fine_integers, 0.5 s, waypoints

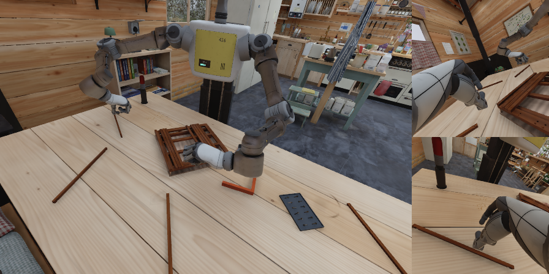R 400 -428 72, -20 -19 -96, -70 71 0, 9, tips 17 33 122, 19 69 124, 7 47 80, -11 43 71. L 680 78 135, -13 -68 -72, -20 73 -65, 0, tips 18 -39 122, 19 -63 124, 6 -47 80, -11 -44 71. Base. Camera 1174 250 605, -80 -19 -57, -29 95 9
39996,-42813,7248,10949,-26573,1504,895,1672,3254,12204,1852,6880,12364,701,4658,8022,-1063,4327,7130,68008,7792,13505,2078,-27351,10687,17,1771,-3859,12201,1892,-6291,12383,650,-4700,8015,-1093,-4371,7126,0,0,0

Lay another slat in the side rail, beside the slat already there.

39569,-47957,3041,11181,-26513,1633,873,1686,3238,12203,1850,6887,12360,696,4664,7996,-1061,4327,7140,68037,7781,13515,2071,-27345,10705,0,1782,-3794,12214,1874,-6302,12388,646,-4702,8027,-1091,-4371,7136,0,7,4
